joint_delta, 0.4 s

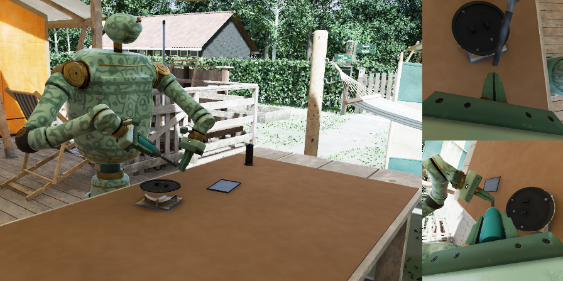R joints 21 44 -15 119 111 -84 27, 434 -162 203, 20 79 -58, 59 -57 -58, 37. L joints 56 16 -59 86 100 -98 -20, 467 -14 101, -12 -47 -88, -97 25 0, 2. Torso joints 324. Base. Camera 1463 -1126 522, -60 78 -20, 79 61 3

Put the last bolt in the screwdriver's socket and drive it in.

R497476483495468508496490 L501502500503502499502498
